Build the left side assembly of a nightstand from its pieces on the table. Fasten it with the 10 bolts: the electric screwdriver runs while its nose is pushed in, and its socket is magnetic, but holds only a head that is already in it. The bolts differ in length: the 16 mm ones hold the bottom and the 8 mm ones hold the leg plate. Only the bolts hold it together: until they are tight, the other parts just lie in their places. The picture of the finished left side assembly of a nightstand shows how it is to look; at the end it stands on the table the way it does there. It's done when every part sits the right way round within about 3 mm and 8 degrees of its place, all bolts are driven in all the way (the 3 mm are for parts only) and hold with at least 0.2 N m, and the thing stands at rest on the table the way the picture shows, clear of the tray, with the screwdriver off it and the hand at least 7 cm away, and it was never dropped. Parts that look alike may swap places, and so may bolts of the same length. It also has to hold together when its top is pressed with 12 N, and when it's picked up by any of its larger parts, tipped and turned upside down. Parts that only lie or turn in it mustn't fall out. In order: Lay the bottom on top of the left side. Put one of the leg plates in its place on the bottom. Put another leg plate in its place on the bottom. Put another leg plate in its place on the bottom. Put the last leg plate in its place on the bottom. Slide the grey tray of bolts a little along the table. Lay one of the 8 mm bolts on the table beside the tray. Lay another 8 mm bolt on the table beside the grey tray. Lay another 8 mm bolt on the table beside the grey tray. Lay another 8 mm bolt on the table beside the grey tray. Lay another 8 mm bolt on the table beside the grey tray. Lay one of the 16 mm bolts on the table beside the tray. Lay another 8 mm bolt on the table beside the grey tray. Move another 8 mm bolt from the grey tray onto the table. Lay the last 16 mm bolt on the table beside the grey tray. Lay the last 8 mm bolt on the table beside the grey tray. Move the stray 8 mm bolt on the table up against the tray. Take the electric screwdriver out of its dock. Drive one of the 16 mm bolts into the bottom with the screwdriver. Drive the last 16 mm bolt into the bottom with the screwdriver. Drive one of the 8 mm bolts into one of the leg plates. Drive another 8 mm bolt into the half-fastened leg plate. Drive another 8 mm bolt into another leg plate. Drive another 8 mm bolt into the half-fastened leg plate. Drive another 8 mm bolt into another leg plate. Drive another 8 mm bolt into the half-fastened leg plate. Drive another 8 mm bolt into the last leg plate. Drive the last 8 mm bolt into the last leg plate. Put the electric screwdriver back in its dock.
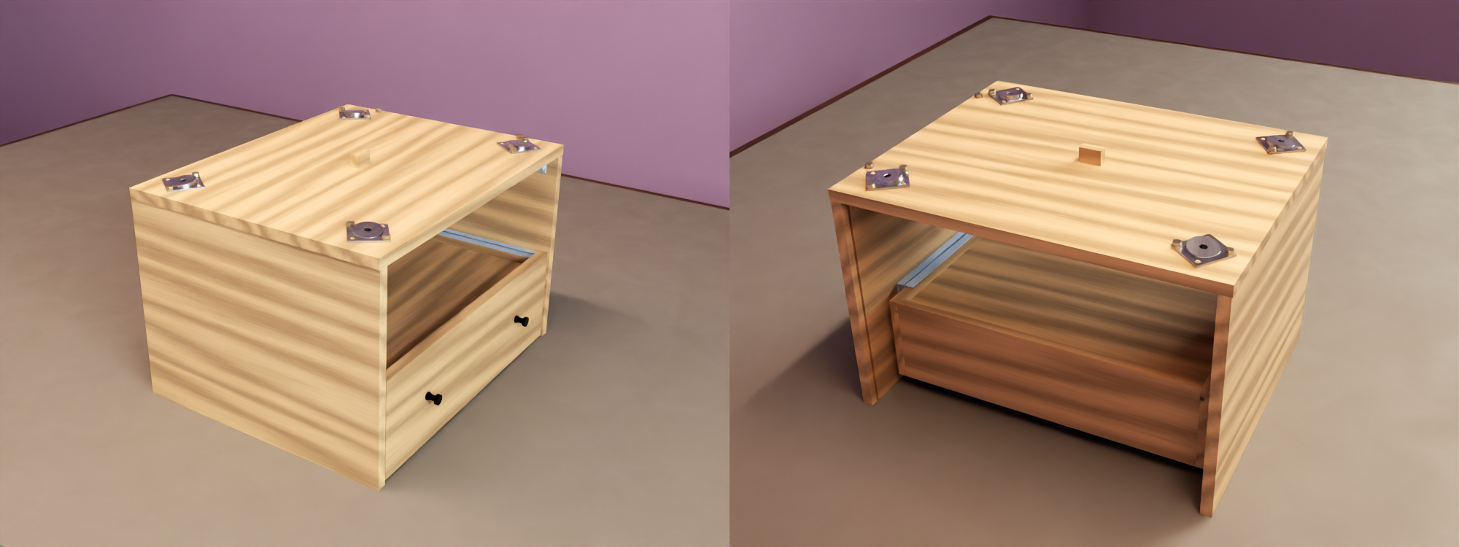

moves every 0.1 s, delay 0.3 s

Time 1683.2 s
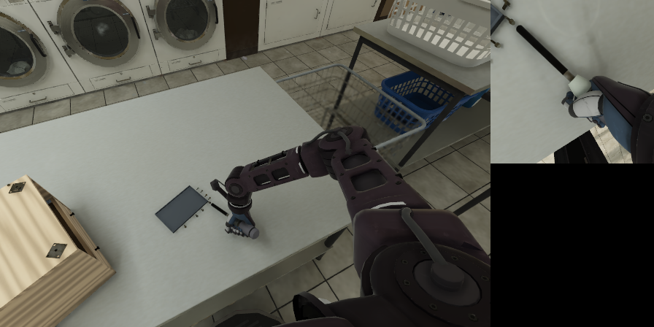C551 R488666315457561433555576534000t530553586i516530560m505528560r492525555l482524555e547580323 E474551

Rm501508488
hold
hold
Rl500509483
Rm500508488
Rr499510490
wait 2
Rm499508488
Rr499511491
R500497500497500502500
R500495501493501506500i502509485l501510483
R500494502490502509500
R500495501489503510500
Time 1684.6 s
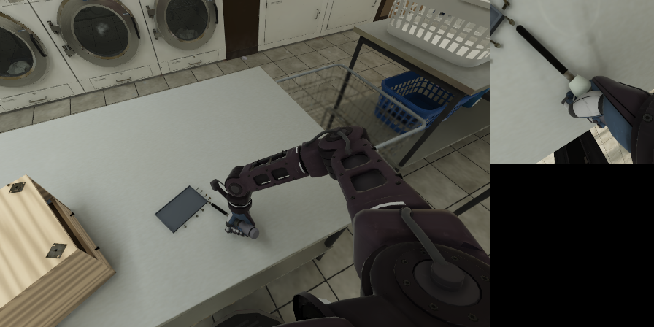C551 R487665315457560433555576533000t530553586i516530560m504528560r493525555l482524555e547580323 E474551

R500494501489503509500
R500494501490502509500
R500495500493502507500
Rl499509483
